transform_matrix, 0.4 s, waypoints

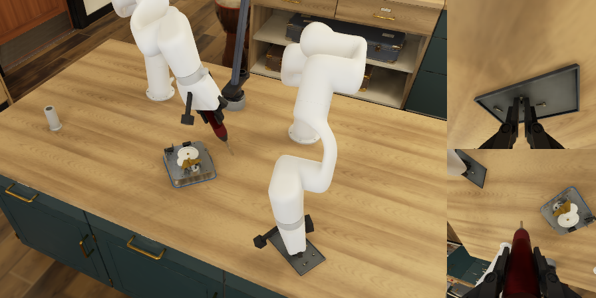R 459 131 1066, -25 25 -94, 0 -97 -26, 36. L 591 458 791, -14 20 -97, -81 -58 0, 8. Camera 1240 533 1739, -67 -31 -68, -43 90 0
right matrix: 0.969 -0.001 -0.247 0.459 0.063 -0.965 0.253 0.131 -0.239 -0.261 -0.935 1.066; gripper: 0.036
left matrix: 0.562 -0.815 -0.142 0.591 -0.791 -0.580 0.196 0.458 -0.242 0.002 -0.970 0.791; gripper: 0.008

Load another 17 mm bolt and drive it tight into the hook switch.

right matrix: 0.969 -0.001 -0.248 0.459 0.064 -0.965 0.255 0.130 -0.240 -0.262 -0.935 1.067; gripper: 0.020
left matrix: 0.562 -0.815 -0.141 0.592 -0.791 -0.580 0.196 0.457 -0.242 0.002 -0.970 0.791; gripper: 0.003
